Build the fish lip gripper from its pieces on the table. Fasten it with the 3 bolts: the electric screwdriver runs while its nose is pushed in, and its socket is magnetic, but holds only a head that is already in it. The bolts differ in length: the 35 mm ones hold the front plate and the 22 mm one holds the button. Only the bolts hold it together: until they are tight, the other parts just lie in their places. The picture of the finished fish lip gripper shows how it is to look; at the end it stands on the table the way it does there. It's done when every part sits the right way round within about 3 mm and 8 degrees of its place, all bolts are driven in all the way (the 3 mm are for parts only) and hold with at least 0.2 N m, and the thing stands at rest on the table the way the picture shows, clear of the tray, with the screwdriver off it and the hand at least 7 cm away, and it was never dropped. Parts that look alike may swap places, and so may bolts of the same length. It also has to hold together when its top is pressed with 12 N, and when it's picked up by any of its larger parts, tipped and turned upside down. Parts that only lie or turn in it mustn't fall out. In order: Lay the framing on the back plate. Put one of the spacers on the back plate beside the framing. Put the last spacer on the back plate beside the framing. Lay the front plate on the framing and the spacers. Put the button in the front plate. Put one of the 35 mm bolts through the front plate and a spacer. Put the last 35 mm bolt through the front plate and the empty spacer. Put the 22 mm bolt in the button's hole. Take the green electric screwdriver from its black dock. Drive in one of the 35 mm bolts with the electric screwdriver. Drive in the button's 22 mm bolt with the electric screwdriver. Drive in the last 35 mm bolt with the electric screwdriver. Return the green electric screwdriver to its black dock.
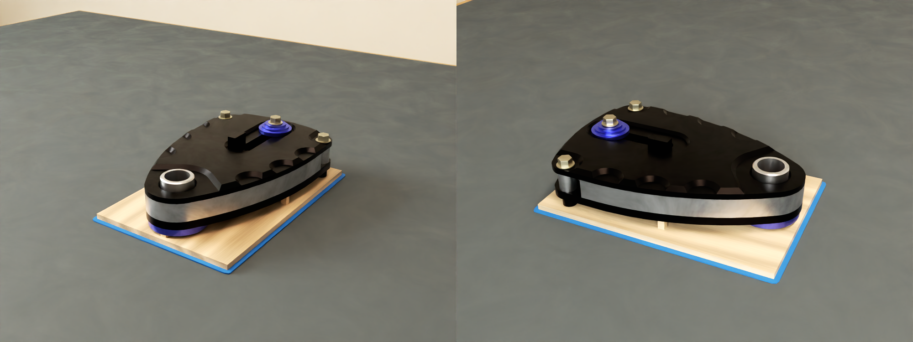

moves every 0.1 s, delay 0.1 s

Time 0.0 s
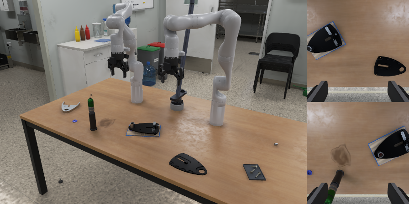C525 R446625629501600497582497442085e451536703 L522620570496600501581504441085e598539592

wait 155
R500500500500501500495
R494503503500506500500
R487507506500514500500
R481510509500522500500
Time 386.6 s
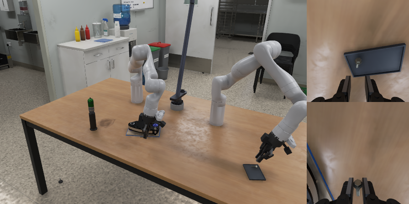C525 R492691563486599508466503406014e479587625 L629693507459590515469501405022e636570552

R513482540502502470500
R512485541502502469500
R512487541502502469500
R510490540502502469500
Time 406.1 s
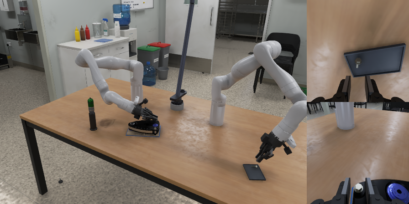C525 R503691617589545493490503401024e388606656 L629693507459590515469501405022e636570552

hold
R500495500
R500488499e505486501
R498483499
R494481500
R490480501
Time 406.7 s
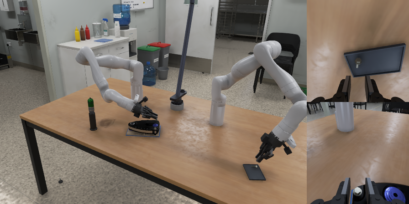C525 R503687616589545493490503401024e389601657 L629693507459590515469501405022e636570552

R488480500
R491486500
hold
hold
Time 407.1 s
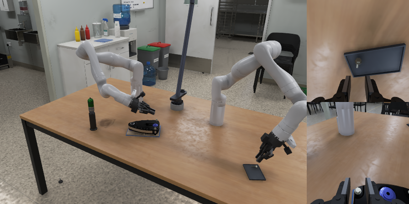C525 R498679617589545493490503401024e389594662 L629693507459590515469501405022e636570552

hold
hold
hold
hold
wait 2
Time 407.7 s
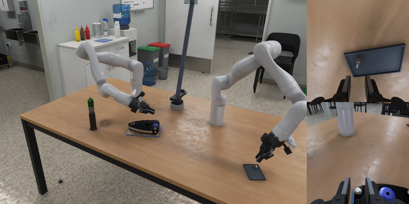C525 R498679617589545493490503401024e389594662 L629693507459590515469501405022e636570552

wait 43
L500504500500501500500
L499512500500504500500
L498519500500506500500
L497520500500506500500
L499517499500505500500
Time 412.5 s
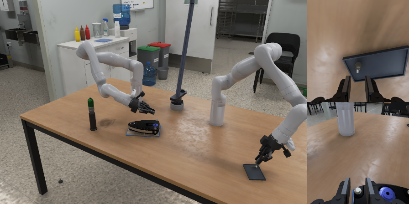C525 R498679617589545493490503401024e389594662 L628698507460590517464501407022e636573550

L499513500
L499509500
L500507500
L500506500e505503500
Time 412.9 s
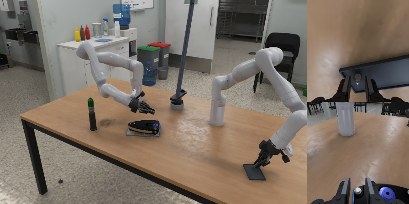C525 R498679617589545493490503401024e389594662 L628704507460590519460501408022e637577547

hold
hold
hold
L501502500500501500490
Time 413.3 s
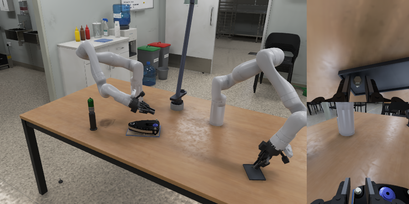C525 R498679617589545493490503401024e389594662 L628705507460590519460501408022e638577547

L501502500500501500490
L500502500500500500490
L500502502500500500494
L500502502
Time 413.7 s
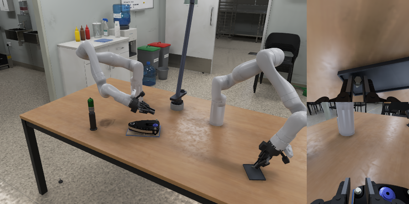C525 R498679617589545493490503401024e389594662 L628704507460590518459501409014e638578547

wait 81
R499500500500500500535
R492496499500497503500 L499492501
R482491498500494506500 L497477502499502499500
R470486498500491510500 L489465506496509497500
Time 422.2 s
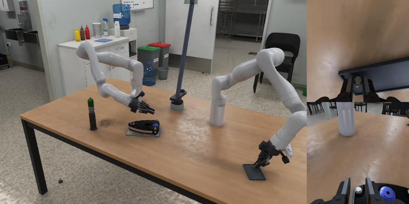C525 R498679617589545493491503400024e390593662 L628704507460590519459501409014e638577547

R461485500499487514500 L478465515495516495500
R456482498498485516500 L469474523494521493500
R454480496498484516500 L467479523491524493500
R452479496497484517500 L465484524491525494500
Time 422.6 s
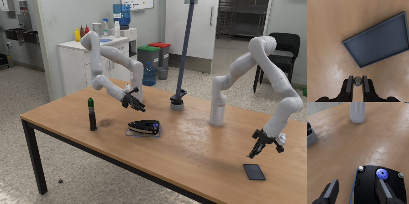C525 R484673616581559505505501400059e400577664 L621692512467593519445498416014e628563557

R451479498497484517500 L465487524490525495500
R452478498496484516500 L464490524489525495500
R452479497495484516500 L464491525489525497500
R452479495493483516500 L463493525489525498500
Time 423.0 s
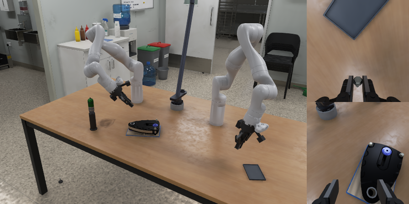C525 R462663615559578518529500404059e409568665 L605685524483598513416493447014e616550570

R451478494493483516500 L464494524488525499500
R450478494492484515500 L464495524489525501500
R452478496491484514500 L465494523489525502500
R452478497490484514500 L464494523489525503500
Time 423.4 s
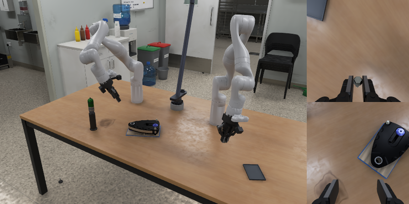C525 R441654614536591520550499414059e414562667 L590683535488599501402488483014e611543583

R452478496489484514500 L463494524489524504500
R452479496489485513500 L463495525489524505500
R453481496488485512500 L464496526490525507500
R459486495489486510500 L465496525491524508500
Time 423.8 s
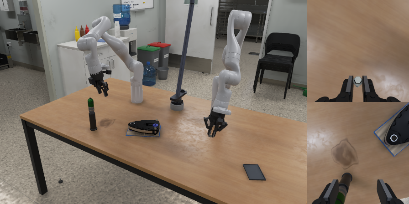C525 R420646613515598511569498427059e417556675 L575681546482598491404484522014e611539594

R465492496490489508500 L466496523492523508500
R475501497493492505500 L466497523494523509500
R484509498495495503500 L465499525495524510500
R494513499 L463499526495525511500
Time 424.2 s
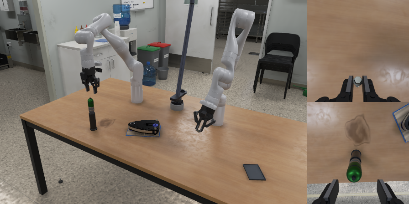C525 R405642612502600498580497440059e417552683 L561679557468594488420479556014e617539595

L463498525495525512500
R499500500500500501500 L463498524496525512500
R500500500 L462499524498525513500
L462499524499525513500
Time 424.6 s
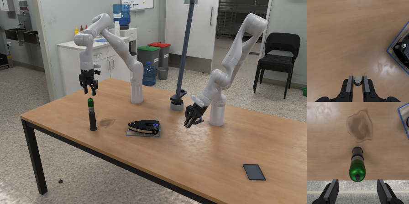C525 R403646611501600497581497442059e416553684 L546679568451587496450475583014e629546582

L462499524500524513500
L462500525501525512500
L464503526502525512500
L465504526503525511500
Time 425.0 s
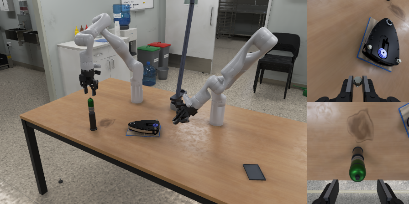C525 R403646611501600497582497442059e416553684 L530679578439577517488470595014e634562560

L464504526504525511500
L465505525505524510500
L468508523505522509500
L472510519505519508500e471552466
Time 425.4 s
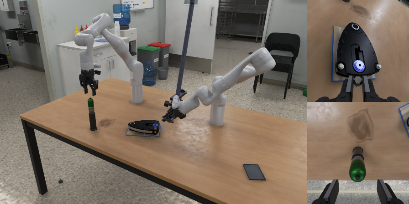C525 R403646611501600497582497442059e416553684 L515681589438566543528466590014e625582539

L477511515504515506500
L484514511503510504500
L491517507502506502500
L496515503501503501500
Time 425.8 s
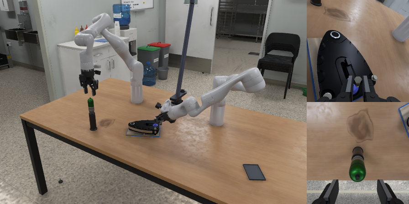C525 R403646611501600497581497442059e416553684 L506686596445557561551465579014e613601528

hold
L500501500
hold
hold
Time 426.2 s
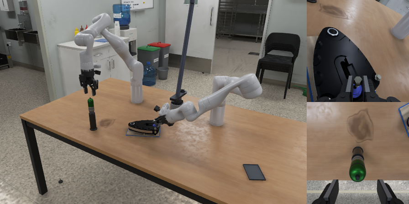C525 R403646611501600497581497442059e416553684 L505690596446556563553465577014e611606526

hold
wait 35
L500501500
L500503499
L500505499
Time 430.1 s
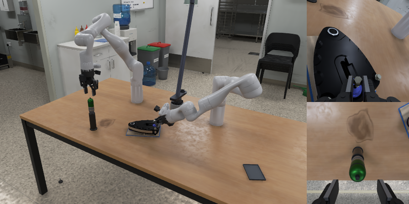C525 R403646611501600497581497442059e416553684 L505690596446556563553465577014e611606526

L500504500
L500503501
L500503501
L500503501
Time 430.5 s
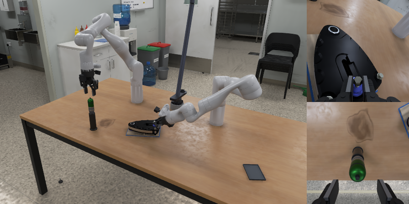C525 R403646611501600497581497442059e416553684 L505692596446556563553465577014e611607526

L500502501
L500502501
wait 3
L500502501500500500500
hold
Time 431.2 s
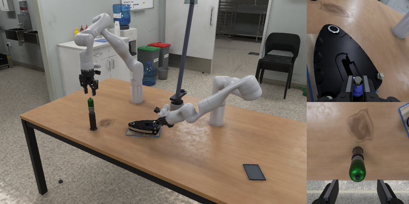C525 R403646611501600497581497442059e416553684 L505692596446556563553465577014e611608526

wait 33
L499501500
hold
L498500499
hold
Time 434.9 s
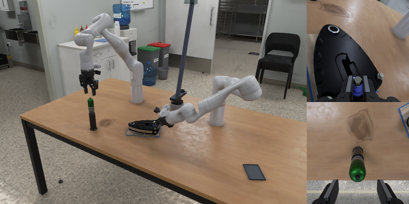C525 R403646611501600497581497442059e416553684 L505692596446556563553465577014e611608526

L499500498499500501500
L500501499498500502500
L500501500494500504500
L501501501491500505500
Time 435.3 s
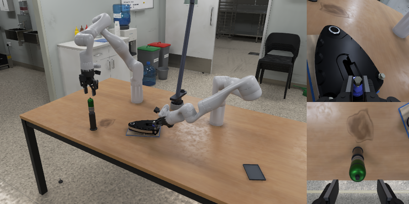C525 R403646611501600497581497442059e416553684 L504692596445556562554466577014e611608526

L501501502489499507500
L502501503489500508500
L503501503489500508500
L503501503489500507500
